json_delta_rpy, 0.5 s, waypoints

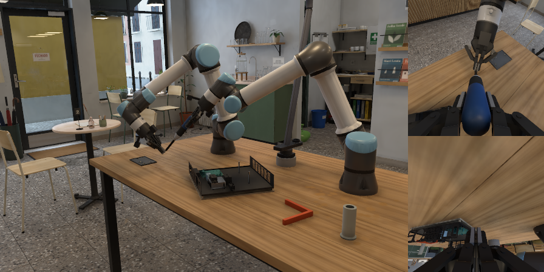R 517 -376 112, -42 50 -76, -77 -64 0, 2. L 416 -259 250, 45 -52 -73, -64 -76 14, 32. Camera 1423 1109 567, -61 -76 -22, -78 63 -3

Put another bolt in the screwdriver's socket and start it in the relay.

{"right": {"position": {"x": -1.3, "y": 1.3, "z": 1.1}, "rotation": {"roll": 0.3, "pitch": 0.3, "yaw": 0.0}, "grip": 0.00}, "left": {"position": {"x": 0.4, "y": -1.3, "z": -1.5}, "rotation": {"roll": -0.2, "pitch": -0.3, "yaw": 0.1}, "grip": 0.00}}
